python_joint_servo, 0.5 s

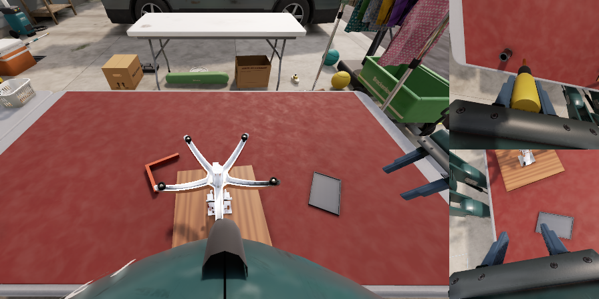R joints 30 93 -41 101 -53 75 -88, 355 -391 236, 0 58 -82, 100 -1 0, 60. L joints 104 93 -85 81 -94 108 -13, 324 621 337, -1 0 -100, -1 -100 0, 34. Torso joints 437. Base. Head 0 47. Camera 109 0 604, 68 0 -73, 0 -100 0
right.servo_j([0.532, 1.629, -0.720, 1.770, -0.932, 1.315, -1.544])
right.gripper.move(0.060)
left.servo_j([1.809, 1.632, -1.489, 1.421, -1.633, 1.893, -0.230])
left.gripper.move(0.034)
torso.move(0.437)
base.move(0.000, 0.000, 0.000)
head.move(0.001, 0.822)

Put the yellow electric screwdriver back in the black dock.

right.servo_j([0.531, 1.630, -0.721, 1.770, -0.931, 1.314, -1.546])
left.servo_j([1.748, 1.615, -1.481, 1.124, -1.703, 1.813, -0.517])
left.gripper.move(0.000)
